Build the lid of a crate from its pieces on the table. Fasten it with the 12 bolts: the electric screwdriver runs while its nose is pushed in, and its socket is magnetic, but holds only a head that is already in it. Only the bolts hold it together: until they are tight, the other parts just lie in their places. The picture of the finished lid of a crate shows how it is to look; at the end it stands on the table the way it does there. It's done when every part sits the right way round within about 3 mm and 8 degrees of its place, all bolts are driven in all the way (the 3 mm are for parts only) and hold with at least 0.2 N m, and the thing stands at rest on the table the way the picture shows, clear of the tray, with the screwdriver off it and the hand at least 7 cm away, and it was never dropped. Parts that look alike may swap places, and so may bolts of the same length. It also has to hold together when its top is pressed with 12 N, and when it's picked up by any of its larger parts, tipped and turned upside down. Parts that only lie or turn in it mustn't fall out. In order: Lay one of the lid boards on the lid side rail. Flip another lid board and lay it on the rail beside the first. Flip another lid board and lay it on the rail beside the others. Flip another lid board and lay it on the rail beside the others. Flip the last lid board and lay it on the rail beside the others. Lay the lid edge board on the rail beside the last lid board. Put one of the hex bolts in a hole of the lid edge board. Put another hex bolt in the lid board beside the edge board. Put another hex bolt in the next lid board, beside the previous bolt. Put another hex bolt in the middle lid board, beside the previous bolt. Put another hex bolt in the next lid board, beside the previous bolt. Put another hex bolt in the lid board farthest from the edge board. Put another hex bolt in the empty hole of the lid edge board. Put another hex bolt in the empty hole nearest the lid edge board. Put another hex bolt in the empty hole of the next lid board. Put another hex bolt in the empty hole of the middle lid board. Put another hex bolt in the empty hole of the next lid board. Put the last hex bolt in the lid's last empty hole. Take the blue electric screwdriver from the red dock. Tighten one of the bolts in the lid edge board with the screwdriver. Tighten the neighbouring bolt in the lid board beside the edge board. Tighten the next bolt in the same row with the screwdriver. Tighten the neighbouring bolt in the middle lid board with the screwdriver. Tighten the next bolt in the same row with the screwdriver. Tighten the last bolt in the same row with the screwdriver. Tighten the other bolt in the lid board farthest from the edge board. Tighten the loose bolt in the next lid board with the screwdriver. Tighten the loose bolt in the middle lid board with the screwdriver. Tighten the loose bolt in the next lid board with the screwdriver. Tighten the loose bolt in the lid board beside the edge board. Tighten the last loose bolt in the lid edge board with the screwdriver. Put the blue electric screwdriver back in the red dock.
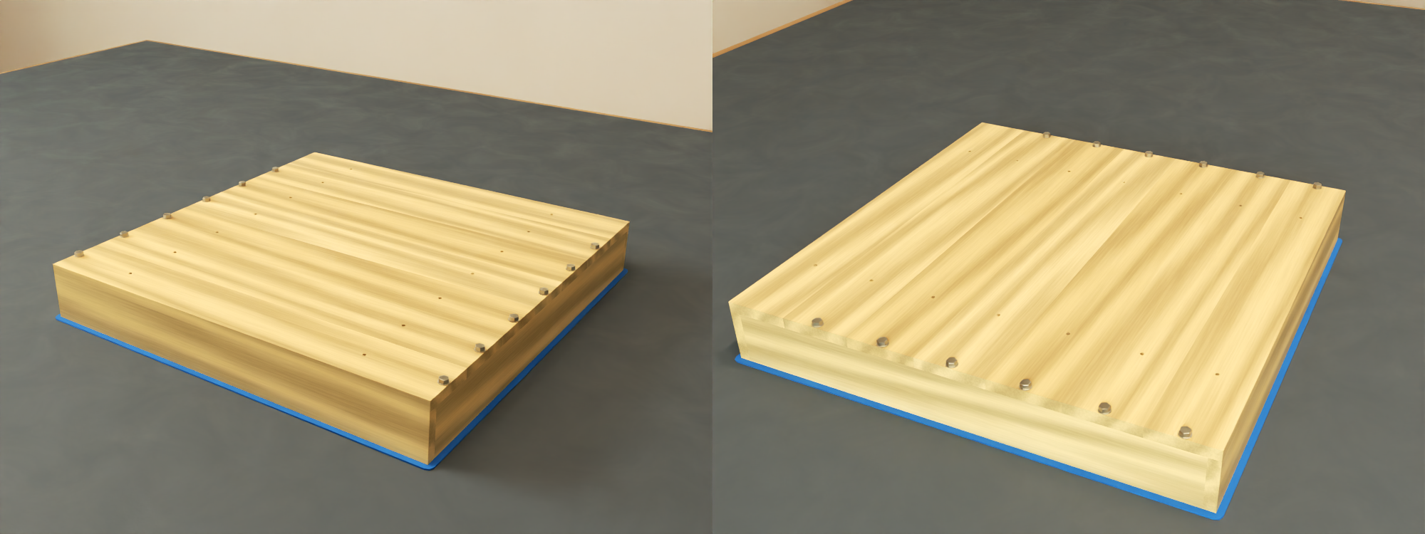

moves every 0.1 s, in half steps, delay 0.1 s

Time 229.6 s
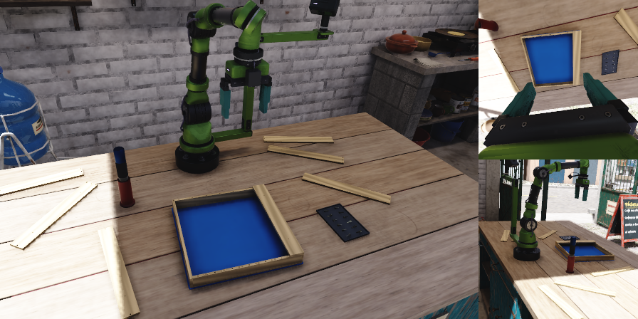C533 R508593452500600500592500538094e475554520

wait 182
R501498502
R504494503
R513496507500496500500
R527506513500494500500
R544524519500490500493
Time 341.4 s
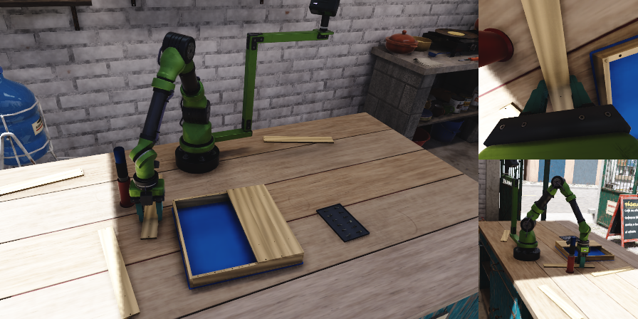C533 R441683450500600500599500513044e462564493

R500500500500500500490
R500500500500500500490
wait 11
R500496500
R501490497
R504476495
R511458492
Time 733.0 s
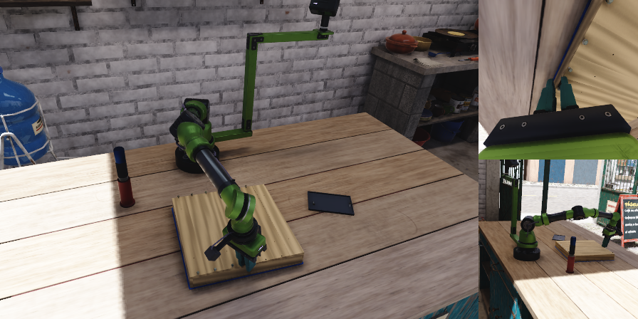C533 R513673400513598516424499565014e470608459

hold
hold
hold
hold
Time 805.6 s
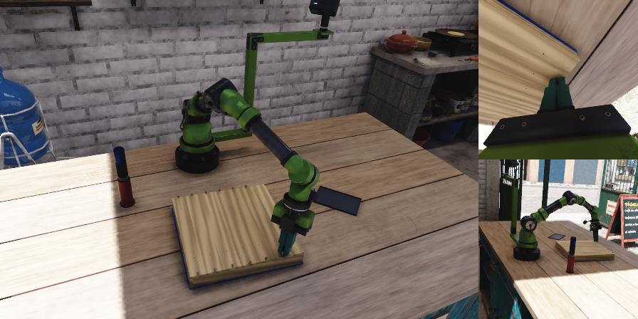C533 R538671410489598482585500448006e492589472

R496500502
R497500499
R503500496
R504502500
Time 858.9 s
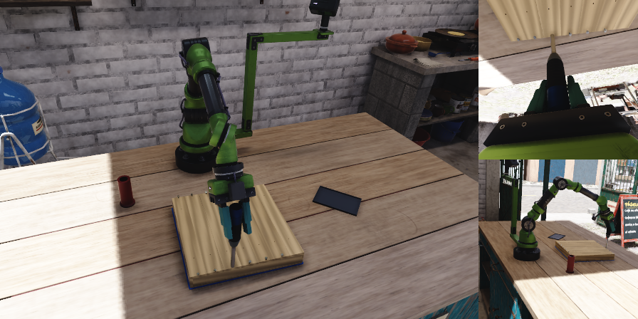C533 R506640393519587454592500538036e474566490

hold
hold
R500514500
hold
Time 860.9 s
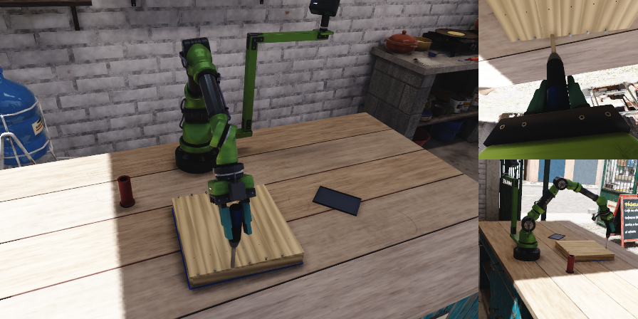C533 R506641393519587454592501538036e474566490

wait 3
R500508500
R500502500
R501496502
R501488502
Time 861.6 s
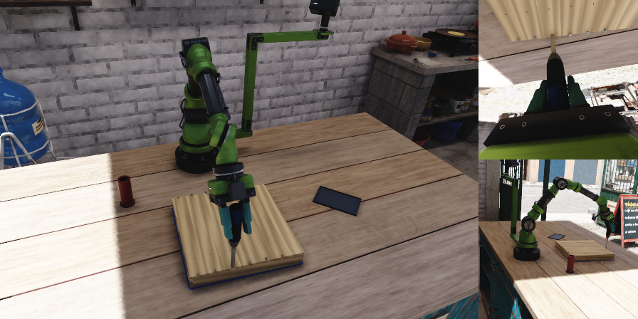C533 R506640393519587454592500538036e474566490

R503484501
R502480499
R500486500
hold
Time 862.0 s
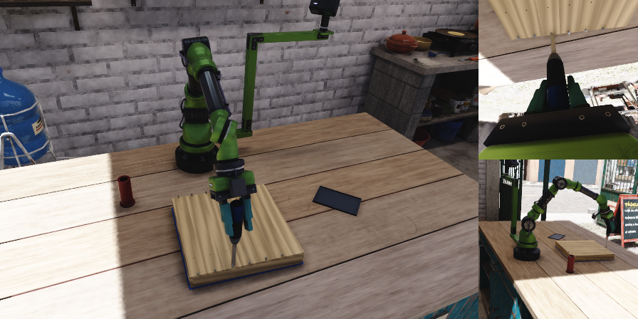C533 R507638393519587454592500538036e474566491

R500498500
hold
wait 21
R508498502
R522494507
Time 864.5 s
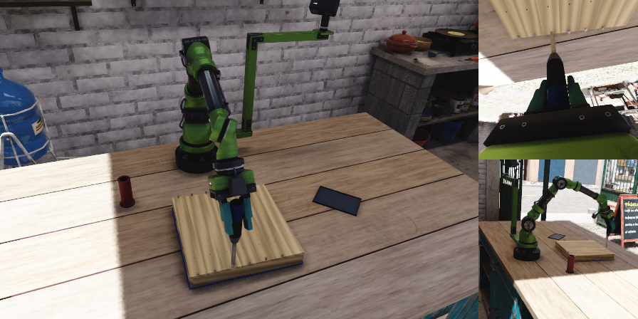C533 R507637393519587454592500538036e474566491

R536492512
R549490515
R543496513
R527502508
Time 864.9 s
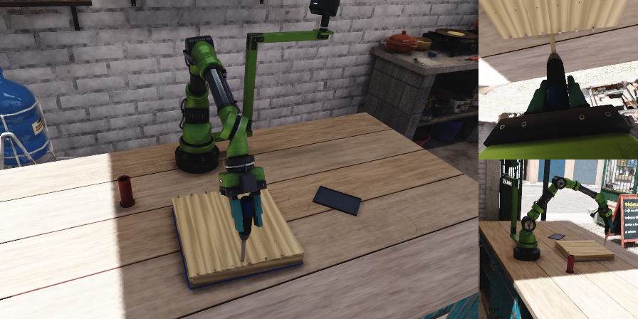C533 R514636395519587454592500538036e477565492

R512508505
R504510503
R500512500
R500514500
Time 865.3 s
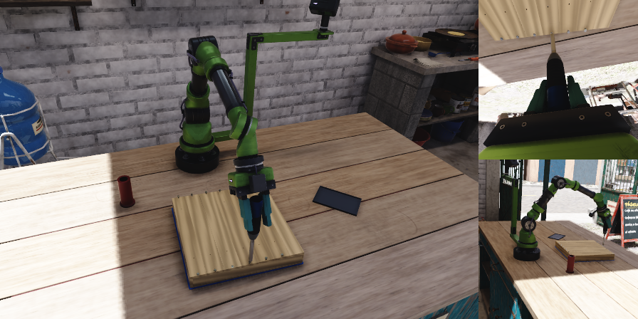C533 R518637396519587454592500538036e479565492

R500516500
R500516500
hold
hold
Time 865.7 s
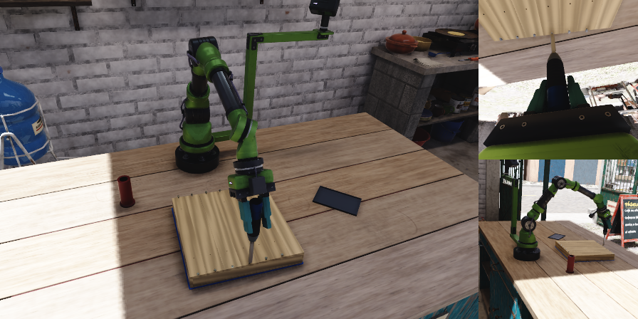C533 R517639396519586453593501538036e479566492

hold
R504512503
hold
hold
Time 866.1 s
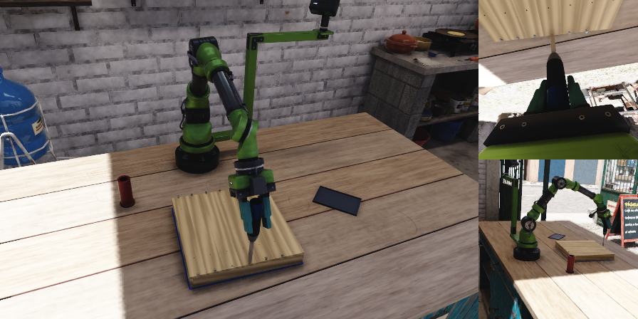C533 R518639396519587454592500538035e479566492

R501512502
R501514502
R501514502
hold
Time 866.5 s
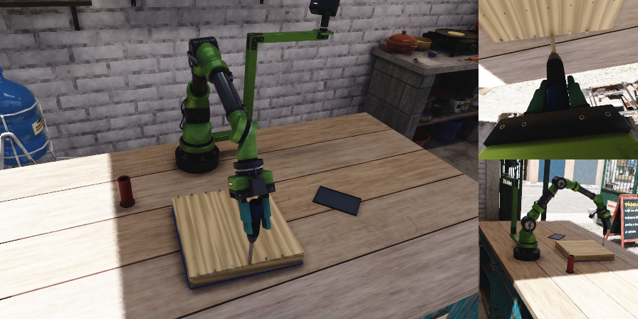C533 R517639396518587454593501538036e479566492

hold
hold
hold
R500514500
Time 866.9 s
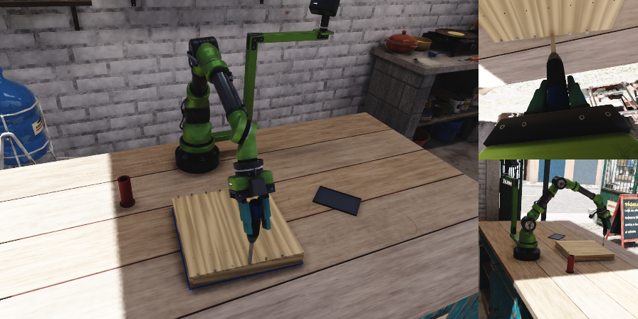C533 R517640396519587453593501538036e479566492

hold
hold
hold
hold
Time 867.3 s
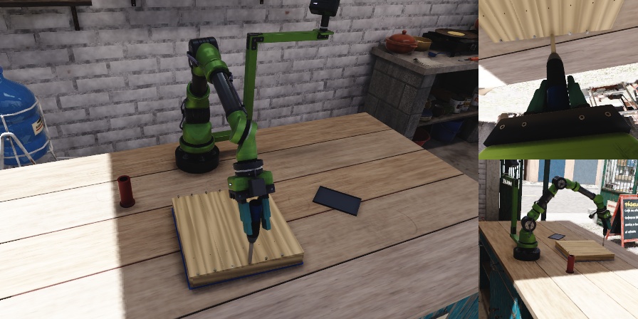C533 R517640396519587454592500538036e479566491

hold
hold
hold
hold
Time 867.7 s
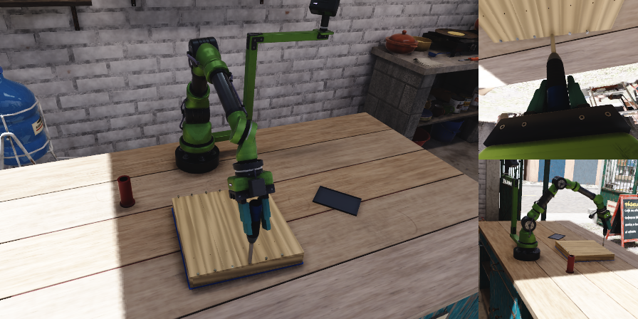C533 R517640396519587454592500538036e479566491

R501514502
hold
hold
hold
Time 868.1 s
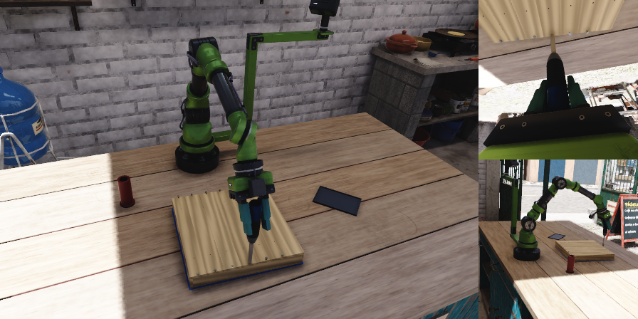C533 R517640396519587454593501538036e479566491

hold
hold
hold
hold
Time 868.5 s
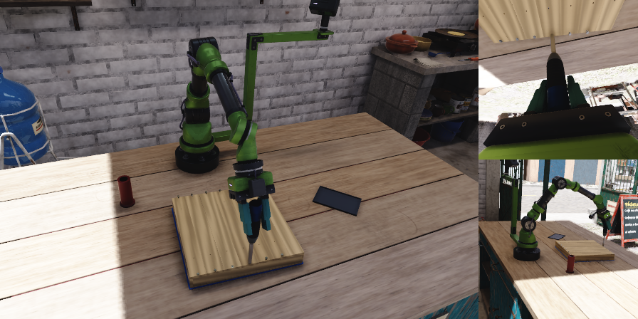C533 R517640396519587453593501538036e479566491

R501514502
hold
hold
hold
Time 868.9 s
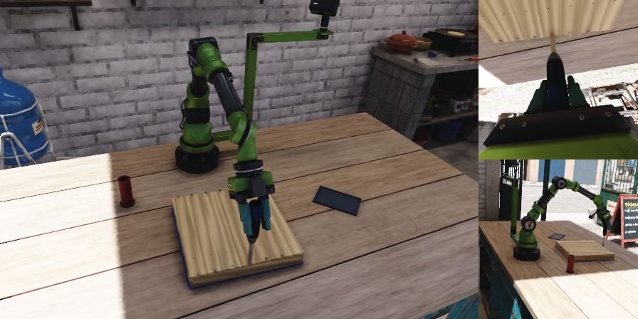C533 R517640396519587453592501538036e479566491

hold
hold
hold
R501514502
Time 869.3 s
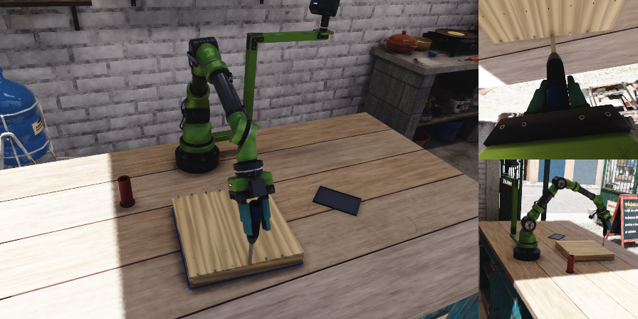C533 R517640396519586453592501538036e479566491

hold
hold
hold
hold
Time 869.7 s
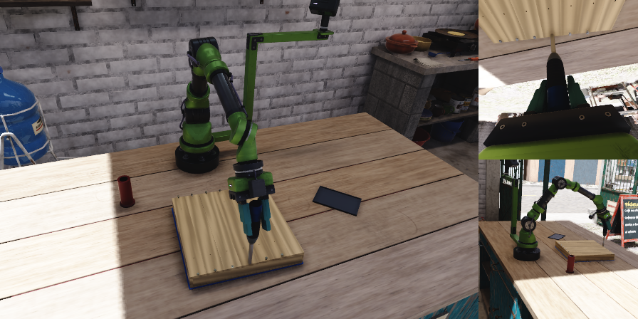C533 R517640396519586453592501538036e479566491

hold
R500512500
hold
hold
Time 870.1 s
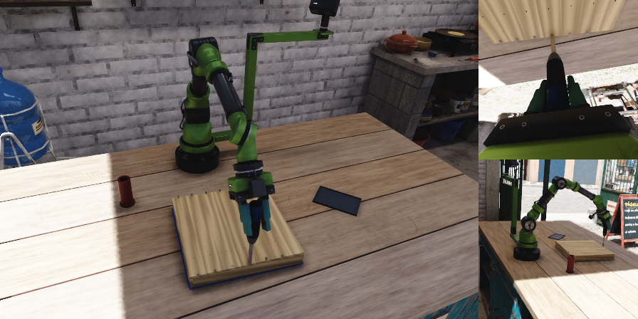C533 R517641396519587453592501538036e479566491

hold
hold
R501512502
hold
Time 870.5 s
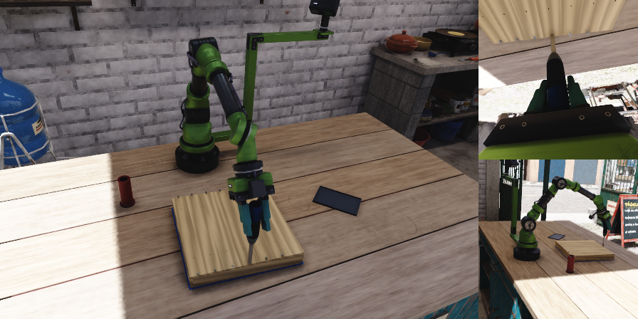C533 R517641396519587454593500538036e479566491

hold
hold
hold
hold
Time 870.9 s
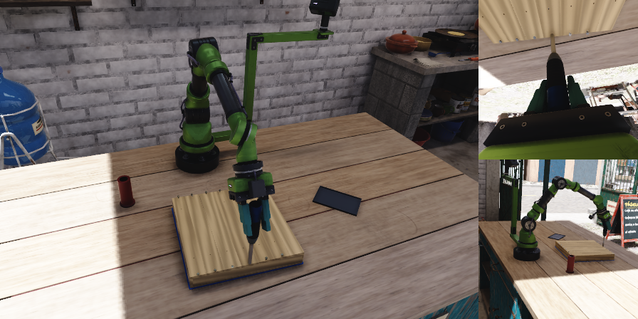C533 R517641396519587453592501538036e479566491

hold
hold
hold
R501510502
R500506500
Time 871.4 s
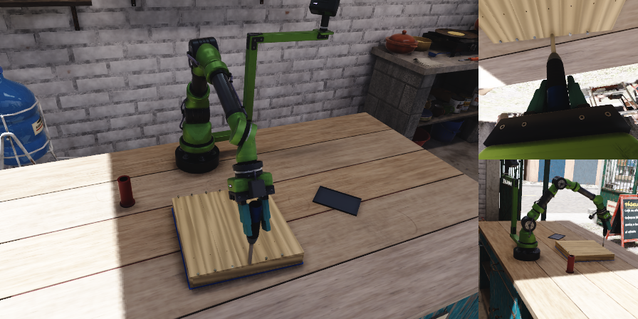C533 R517641396519586453592500538036e479566491

R500500500
R501492502
R501486502
R501482502
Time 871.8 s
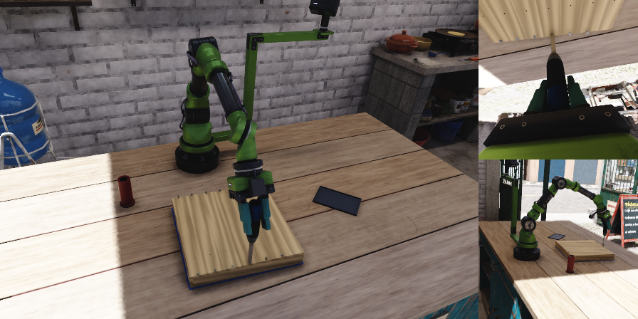C533 R517640396519586453593500538036e479566492

R501482502
R500492500
hold
hold
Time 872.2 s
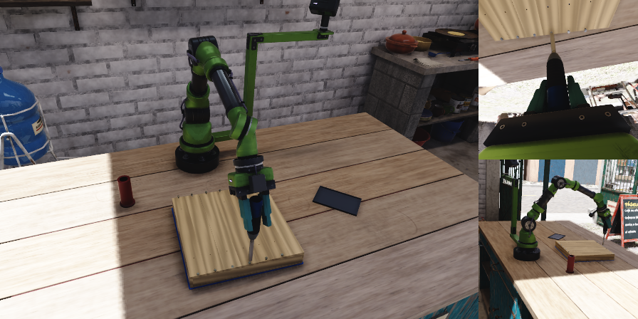C533 R517637396519587454592500538036e478565492

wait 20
R505498502
R517496507
R532494510
R546490514
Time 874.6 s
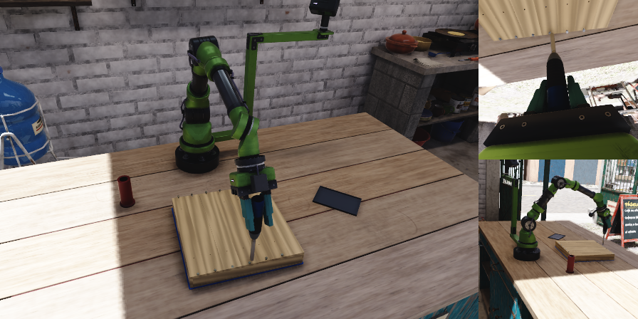C533 R519637397519587454593500538036e479565492

R544492515
R530500509
R514506504
R505510502
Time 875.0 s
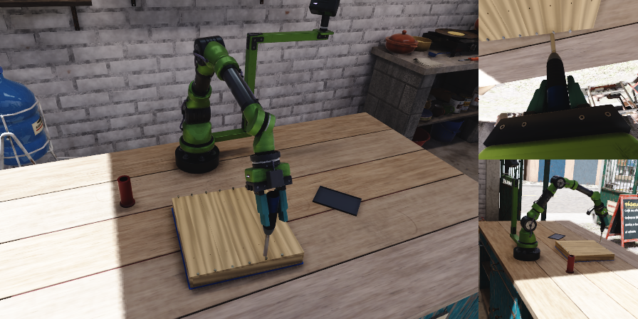C533 R528636399519587454593500538036e483566493

R501512502
R501514502
R500512500
R501514502
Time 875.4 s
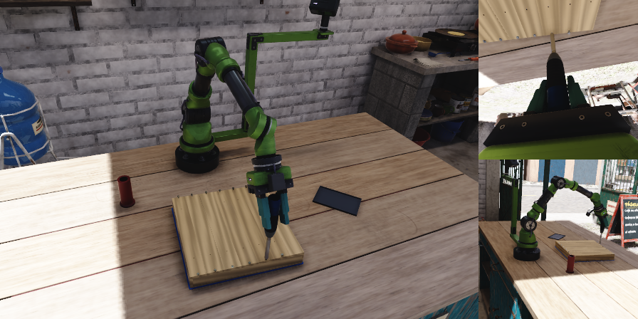C533 R528638400519586453593500538036e483566493

R501514502
hold
hold
hold
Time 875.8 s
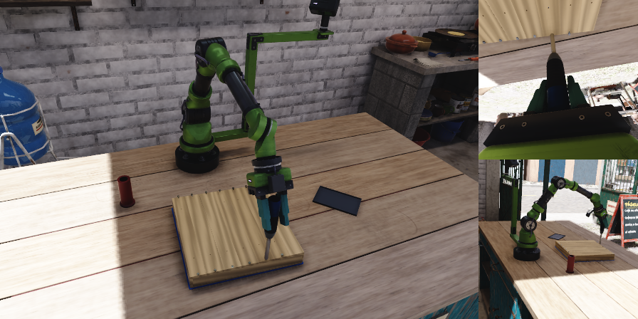C533 R528639400519586453593501538036e484566493

hold
hold
R500510500
R500514500
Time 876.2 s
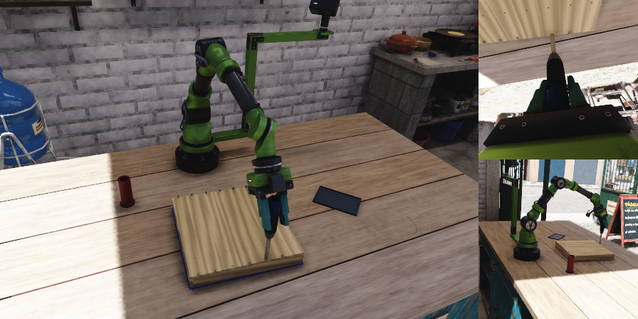C533 R528639400519586453592501538036e484566493

hold
hold
R501512502
hold
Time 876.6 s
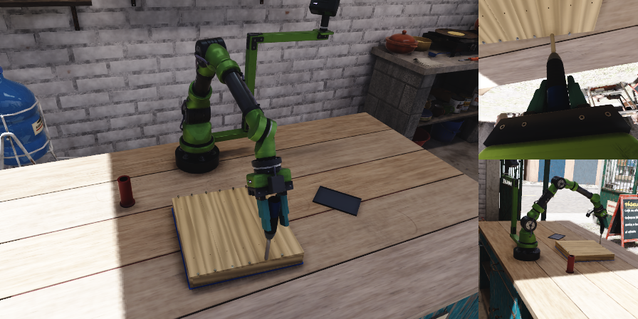C533 R528640399519587454592500538036e484566492

hold
hold
R500512500
hold
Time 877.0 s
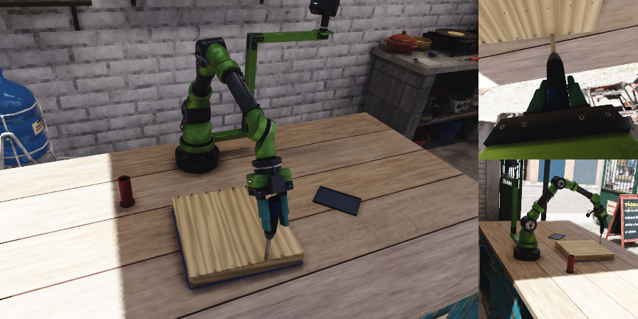C533 R528640400519586453592501538036e484566492

hold
R501512502
hold
R500512500
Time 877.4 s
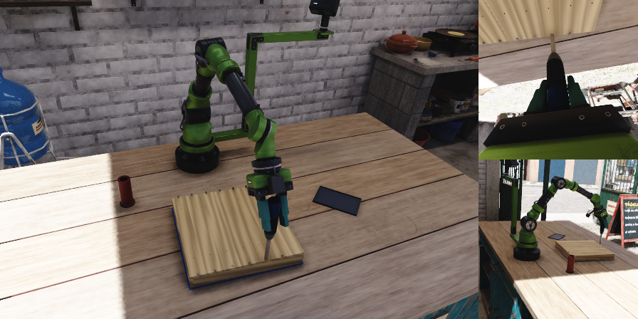C533 R528640400519587453593500538036e484566492

hold
hold
hold
R501512502
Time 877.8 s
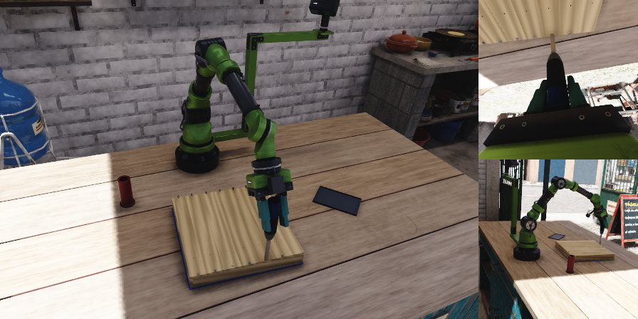C533 R528640399519587454592500538036e484566492

hold
hold
R500512500
hold
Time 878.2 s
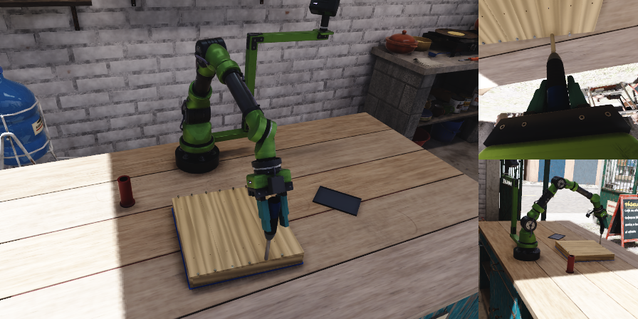C533 R528640400519586453592501538036e484566492

hold
hold
hold
R501512502
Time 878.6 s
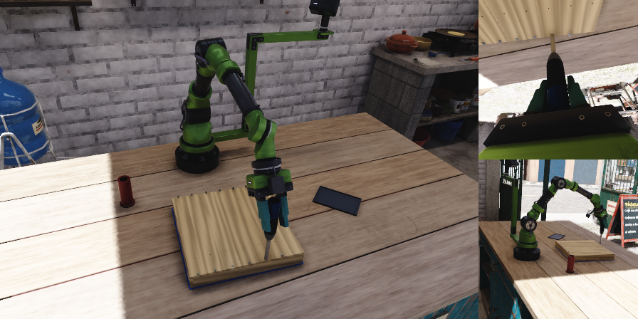C533 R528640399519587454592500538036e484566492

hold
hold
R500512500
hold
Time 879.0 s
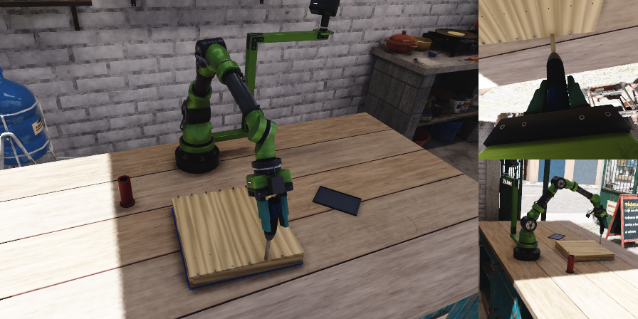C533 R528640400519586453592501538036e484566492

hold
R501512502
hold
hold
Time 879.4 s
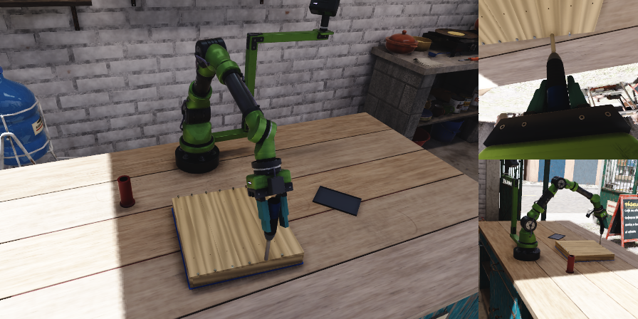C533 R528641399519587453593500538036e484566492

hold
hold
R500512500
hold
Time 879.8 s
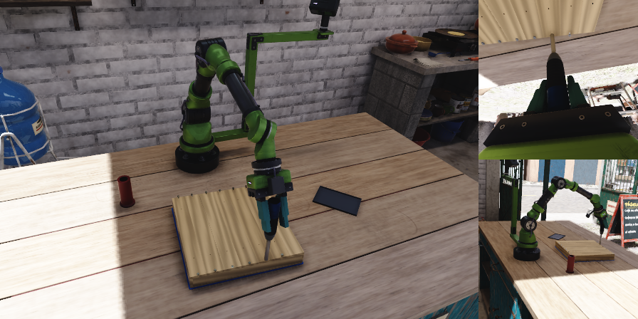C533 R528641400519586453592501539036e484566492

hold
hold
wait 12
R501508502
R501502502
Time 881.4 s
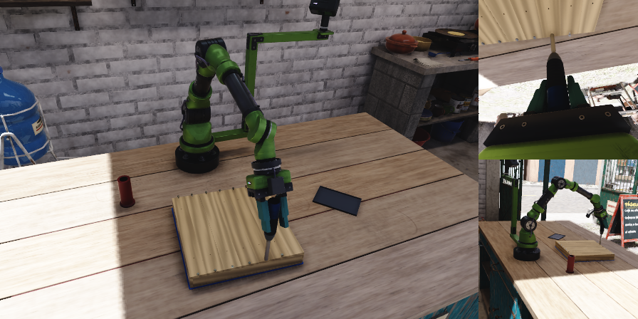C533 R528641399519587453593500538036e484566492

R501494502
R501486502
R501482502
R500480500
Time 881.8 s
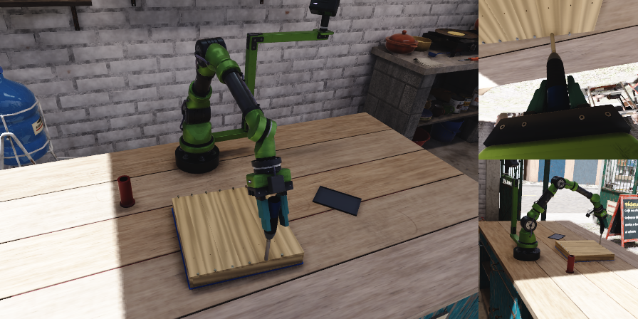C533 R528640400519586453593500538036e484566493

R500490500
R500496500
hold
hold
